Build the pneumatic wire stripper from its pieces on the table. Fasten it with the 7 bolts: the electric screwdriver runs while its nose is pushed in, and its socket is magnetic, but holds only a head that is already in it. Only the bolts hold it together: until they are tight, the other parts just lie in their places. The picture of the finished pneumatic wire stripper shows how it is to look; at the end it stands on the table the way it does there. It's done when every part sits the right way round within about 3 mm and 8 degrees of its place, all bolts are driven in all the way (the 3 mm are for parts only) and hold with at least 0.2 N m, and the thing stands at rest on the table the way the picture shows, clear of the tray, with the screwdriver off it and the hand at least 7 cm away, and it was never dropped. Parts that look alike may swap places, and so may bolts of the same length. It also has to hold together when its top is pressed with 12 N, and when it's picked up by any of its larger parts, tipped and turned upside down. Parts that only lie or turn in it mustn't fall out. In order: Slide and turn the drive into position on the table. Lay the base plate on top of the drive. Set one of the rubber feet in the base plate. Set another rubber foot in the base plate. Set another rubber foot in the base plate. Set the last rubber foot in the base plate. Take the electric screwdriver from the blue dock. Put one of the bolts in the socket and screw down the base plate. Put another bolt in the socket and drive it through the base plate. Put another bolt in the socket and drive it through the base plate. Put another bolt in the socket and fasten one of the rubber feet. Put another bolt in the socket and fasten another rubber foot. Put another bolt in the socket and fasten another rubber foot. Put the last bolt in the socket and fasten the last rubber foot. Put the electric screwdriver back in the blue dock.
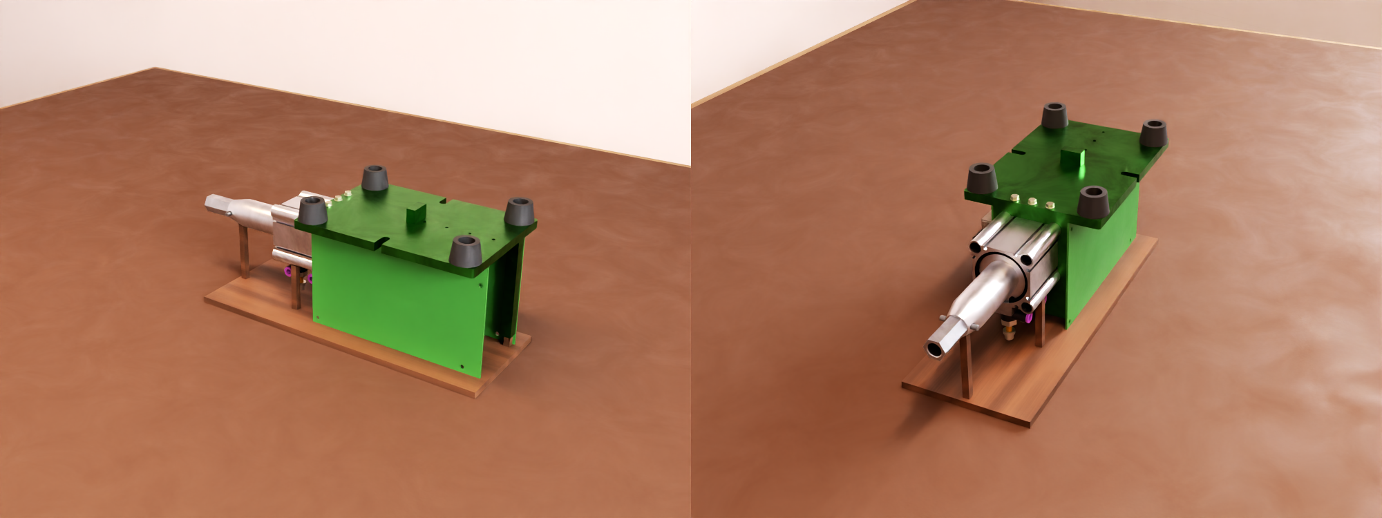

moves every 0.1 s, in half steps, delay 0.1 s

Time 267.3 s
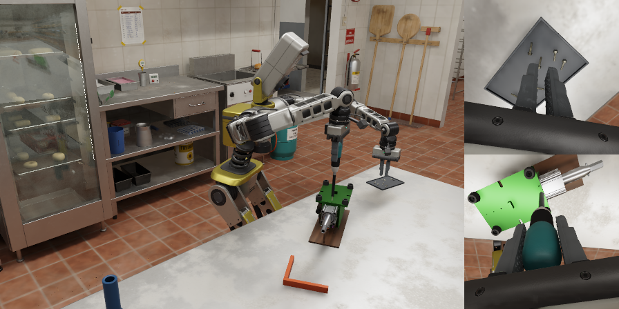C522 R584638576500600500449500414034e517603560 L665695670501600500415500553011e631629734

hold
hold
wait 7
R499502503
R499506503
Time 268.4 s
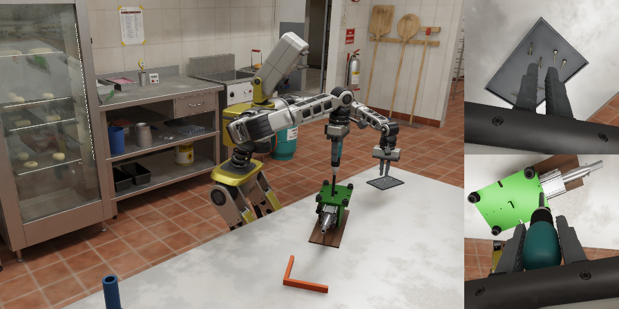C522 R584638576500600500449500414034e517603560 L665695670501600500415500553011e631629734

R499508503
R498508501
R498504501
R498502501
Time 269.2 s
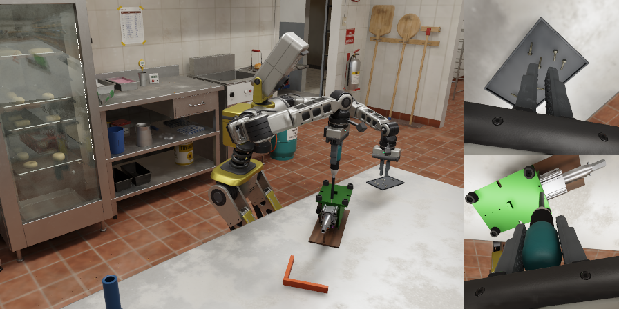C522 R584641577500600500449500414034e516604560 L665695670501600500415500553011e631629734

R500502500
R500502500
R500502500
R500502500
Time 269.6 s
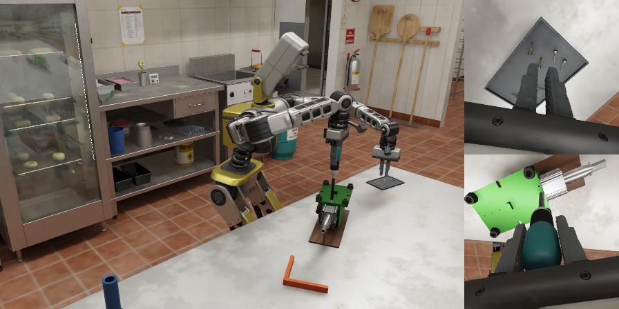C522 R584641577500600500449500414034e516605560 L665695670501600500415500553011e631629734

R500502500
R500502500
R500504500
hold
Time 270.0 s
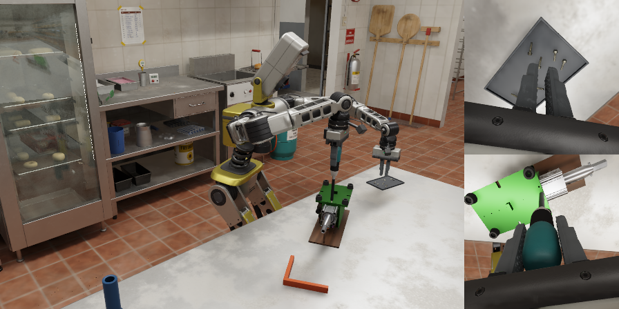C522 R584642577500600500449500414034e516605559 L665695670501600500415500553011e631629734

R500502500
R500502500
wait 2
R500502500
hold
Re527576488
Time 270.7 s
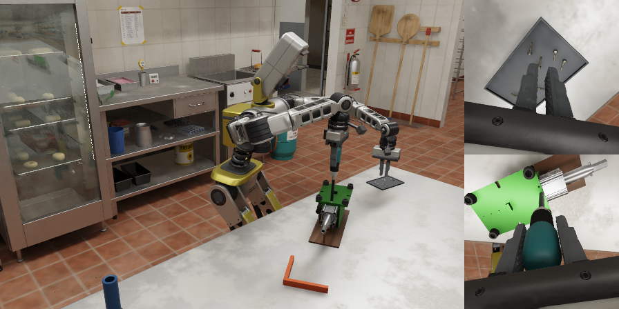C522 R584643577500600500449500414034e516605559 L665695671501600500415501553011e631629734

hold
hold
hold
hold
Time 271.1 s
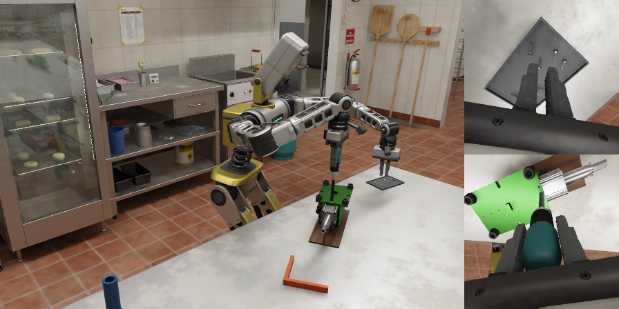C522 R584643577500600500449500414034e520615558 L665695670501600500415501553011e631629734

hold
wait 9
R500506500
R500508500
R500508500
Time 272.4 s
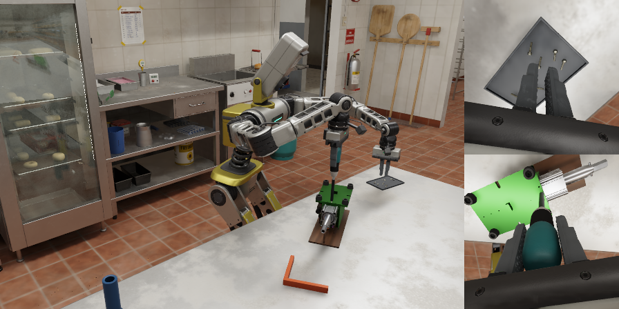C522 R584643577500600500449500414034e519615558 L665695671501600500415501553011e631629734

R500508500
R500508500
R502510499
hold
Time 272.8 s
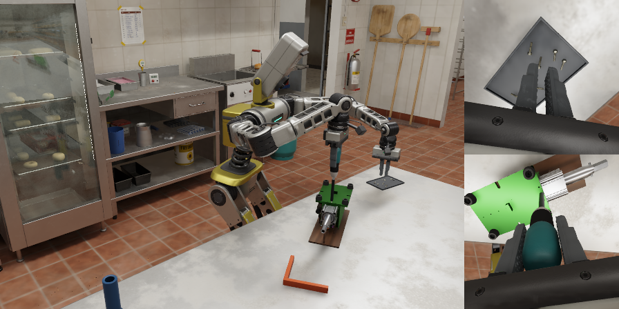C522 R583643577500600499449500414034e519615558 L665695671501600500415501553011e631629734

hold
R500510500
hold
hold
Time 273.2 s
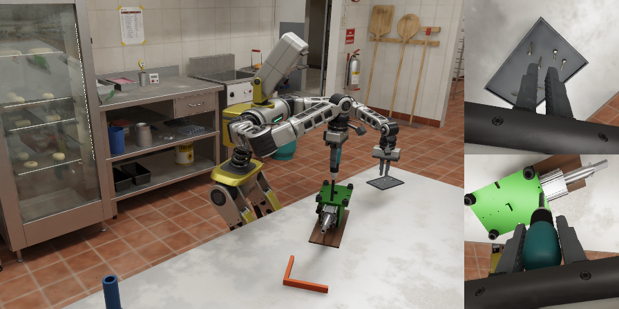C522 R584644577500600499449500414034e519615558 L665695671501600500415501553011e631629734

R502510499
hold
hold
R500510500
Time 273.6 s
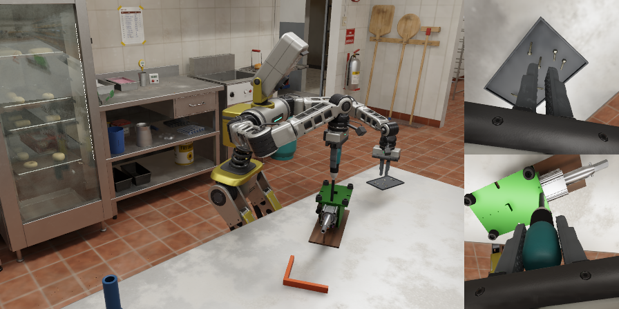C522 R584644577500600500449500414034e519615558 L665695671501600500415501553011e631629734

hold
hold
R502510499
hold
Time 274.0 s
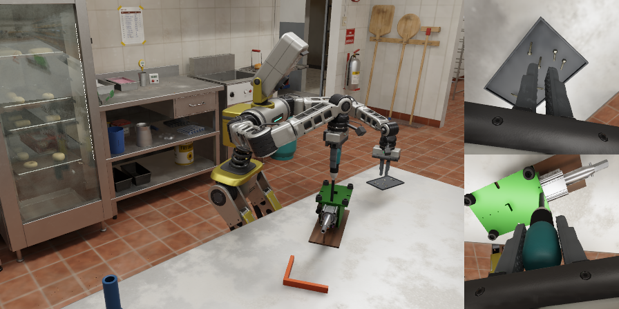C522 R583644577500600499449500414034e519615558 L665695671501600500415501553011e631629734

hold
R500510500
hold
Re516546497
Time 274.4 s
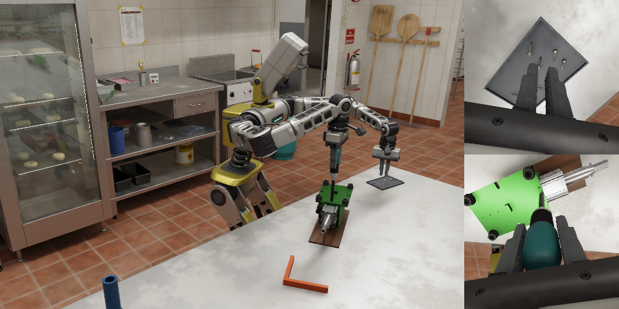C522 R583644577500600499449499414034e519615558 L665695671501600500415501553011e631629734

R502510499
L502504499
L503510503
L505518507500498500500
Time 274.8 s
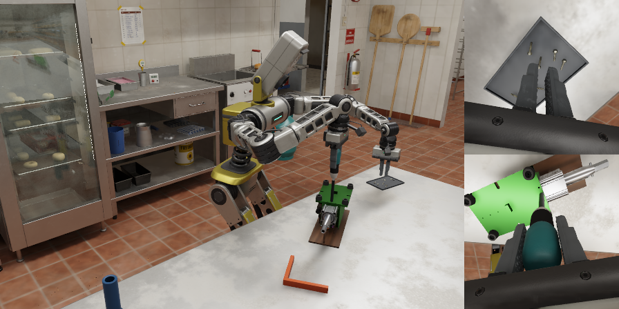C522 R584644577500600499449500414034e522621557 L665695671501600500415501553011e631628733

R500510500 L507530510
L507536512
L508536509500498500500
R502510499 L507532506
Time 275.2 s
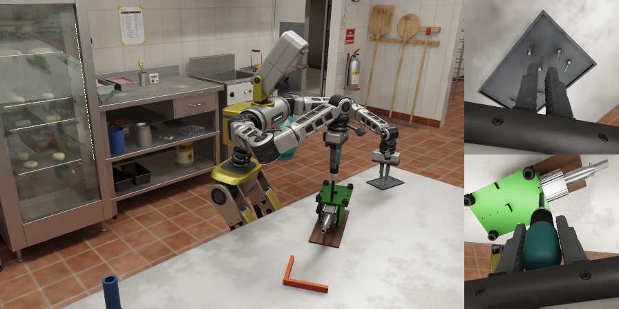C522 R583644577500600499449500414034e522621557 L666702673501600500414501552011e631630734

L503526503
R500512500 L500518500
L500512500
L502506499
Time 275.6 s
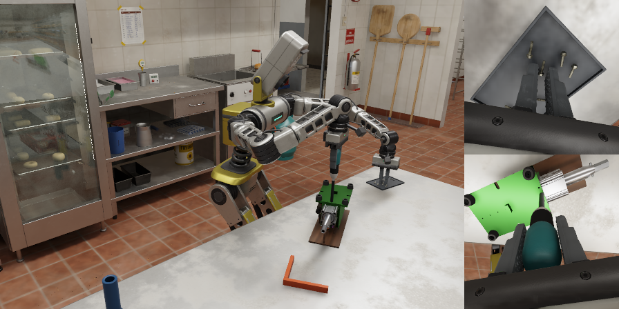C522 R583645577500600499449499414034e522621557 L667707674500600500414500551011e631633734

hold
R502510499
L500502500500500500497
hold
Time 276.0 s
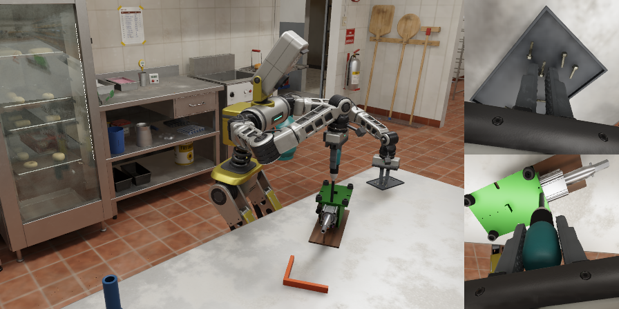C522 R584645577500600499449500414034e521621557 L667707674500600500414500551009e631633733

R500512500 L500502500500500500497
hold
hold
L503500503
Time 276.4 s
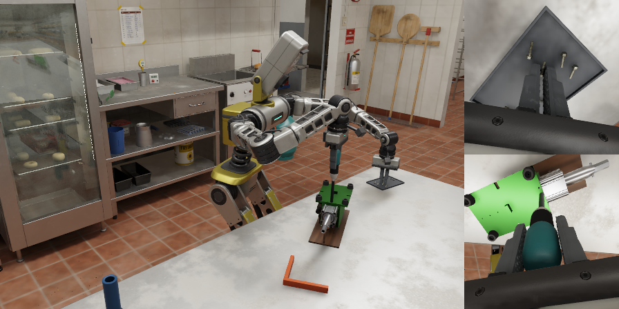C522 R583645577500600499449500414034e521621557 L667707674501600500414501551006e631633733

L508500508
L512500512
L511502510
hold
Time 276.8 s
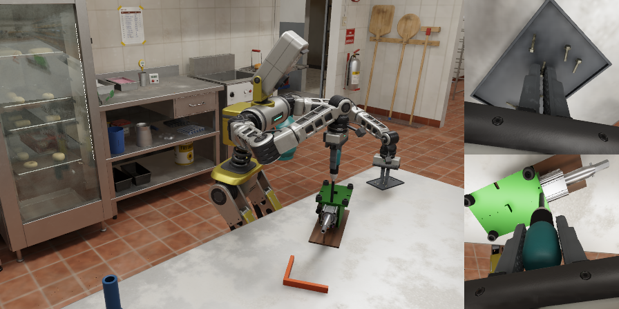C522 R584645577500600499449500414034e521621557 L668707676500600500414501551006e631633734

L503502501500500500506
hold
hold
R502512499
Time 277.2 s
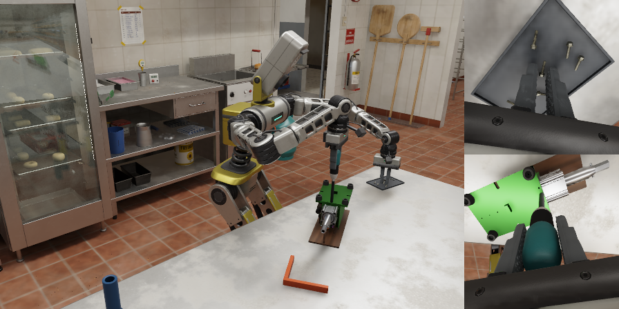C522 R583645577500600499449500414034e521621557 L669707676500600500414500551012e631633734

hold
L498500495
L495500489
L491500484
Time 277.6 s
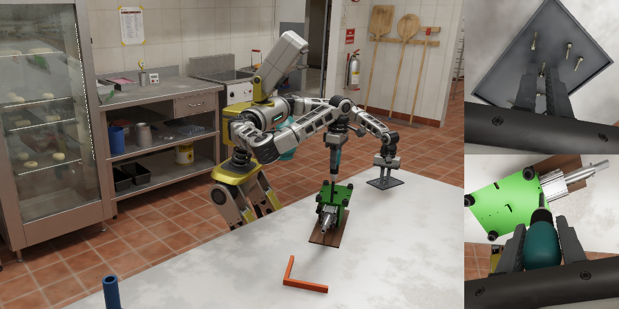C522 R584645577500600499449499414034e521621557 L668707675500600500414500551012e631633734

L494500485
R500510500 L496500491
hold
hold
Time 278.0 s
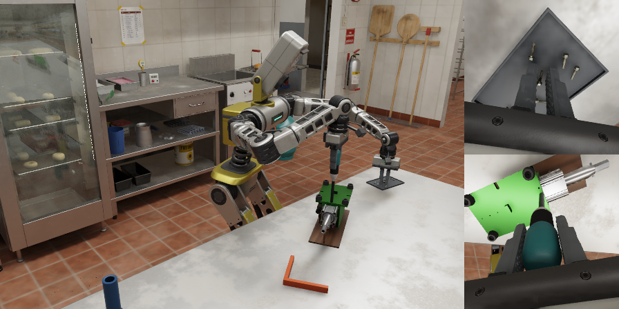C522 R584645577500600499449500414034e521621557 L667707673500600500414500551012e631634733

L502500499500500500497
hold
L500502500500500500497
hold
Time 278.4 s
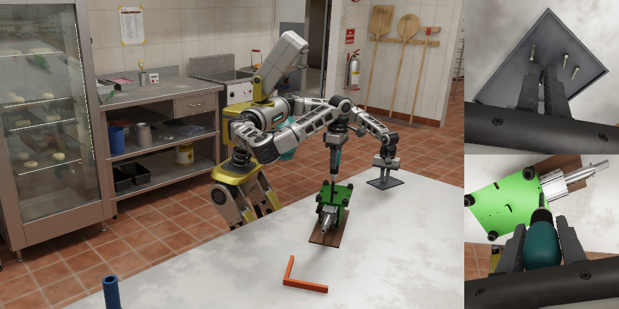C522 R584645577500600499449500414034e521621557 L667707673500600500414501551002e631633733

L500502500501500502497
hold
hold
R502512499 L500502500500500500505
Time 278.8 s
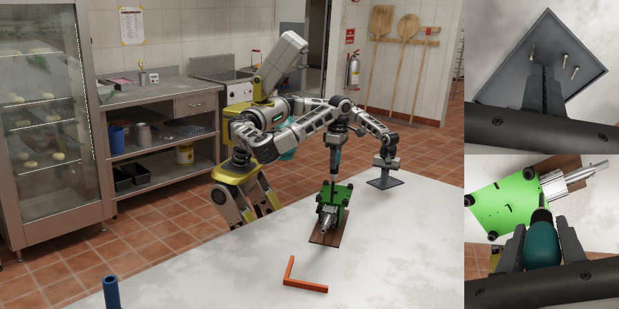C522 R584645577500600499449500414034e521621557 L667707673500600500414500551002e631634733

hold
hold
hold
hold
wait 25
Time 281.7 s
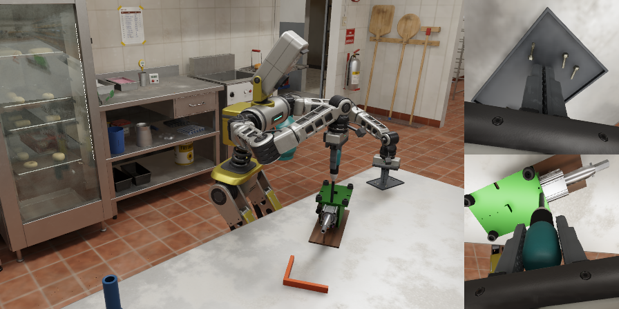C522 R584645577500600500449500414034e522621557 L667707673500600500414500551002e631634733

hold
hold
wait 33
R500510500 L501496497
R500508500e493496499 L501490497500502500500
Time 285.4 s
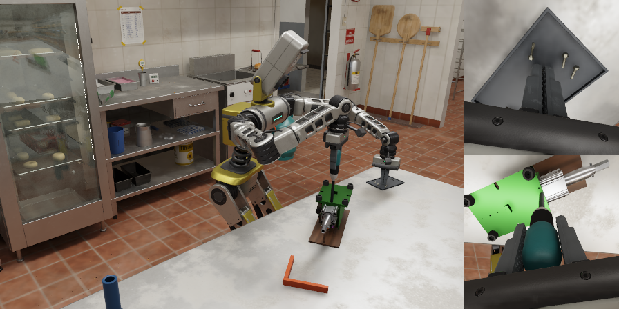C522 R584645577500600499449500414034e522621557 L667707673500600500414500551002e631634733

R500504500 L496478495494514501500
R500496500e494486501 L490466491486528502500
R501486502e496476502 L480456485477544503500e496484537
R502476505e500468504 L469454479469560505500
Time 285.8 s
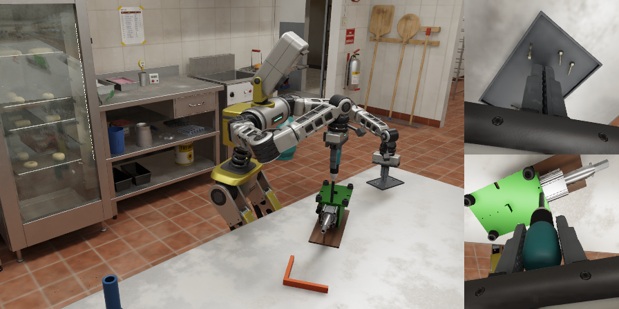C522 R584644577500600499449500414034e521619557 L666702672499600495420503560002e631633736

R510458518e508456509 L459452472463568501500
R517450534e518446516 L453458473462570497500
R527452552e528436525 L451462469457570492500
R538458566e535428535 L451464467455570487500
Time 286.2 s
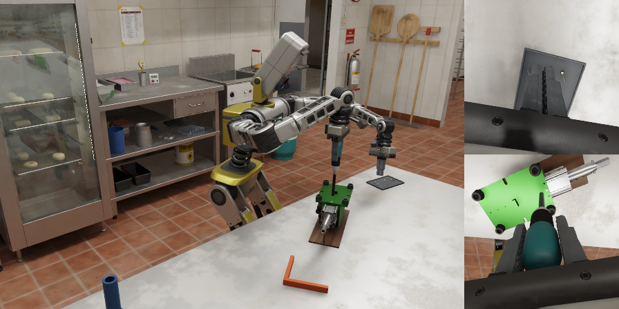C522 R586637580500600500449500414034e523611559 L658692667491596473456521587002e629631745

R543464579e539426544 L451464467455568483500
R544470586e542430551 L449466468454566479500
R545476587 L449468468449562474500
R547480588 L449466468448560470500
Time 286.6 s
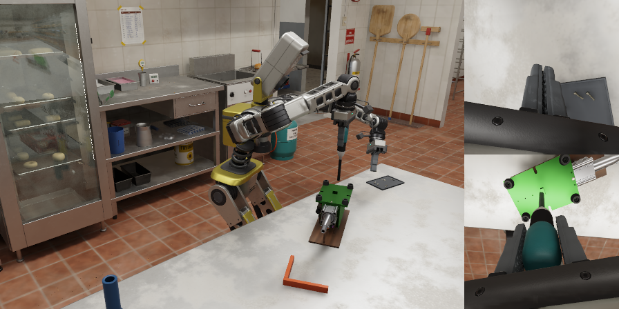C522 R594630596500600500449499414034e531595569 L647685660482584449506553585002e626634753

R550486589e560476557 L449466468448556466500
R547488588 L448468466449552463500
R545488587 L446468467447548460500
R545490583 L447468464444546457500
